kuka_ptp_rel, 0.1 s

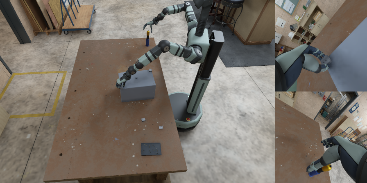R joints 148 64 32 109 45 10 -34, 543 -359 279, 17 16 -97, 96 -27 13, 81, tips 13 -10 103, 18 89 104, 3 89 105, -11 90 102. L joints 123 19 -21 71 -9 -13 2, 629 466 202, 0 2 -100, -93 -37 -1, 22, tips 13 -20 105, 20 -54 106, 5 -54 105, -9 -36 49. Torso joints 740. Base. Camera 292 1410 1251, 13 -65 -75, -98 -20 0

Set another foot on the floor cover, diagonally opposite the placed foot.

R: PTP_REL {A1 -0.34, A2 0.04, A3 -0.09, A4 0.06, A5 -0.34, A6 0.28, A7 -0.05}
L: PTP_REL {A1 -0.30, A2 0.05, A3 0.10, A4 -0.23, A5 0.02, A6 0.06, A7 0.05}
L: GRIP(6.5)
